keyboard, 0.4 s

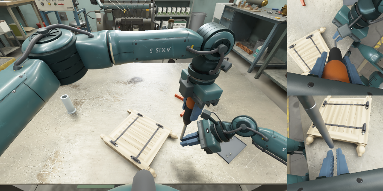R 158 476 271, -72 68 13, 18 0 98, 9. L 142 301 272, 2 100 0, 26 0 -97, 37. Base. Head 0 41. Camera 578, 0 66 75, 100 0 0

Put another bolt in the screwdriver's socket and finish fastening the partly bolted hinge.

R> d10 r11 s2 q1 L> a8 w13 x10
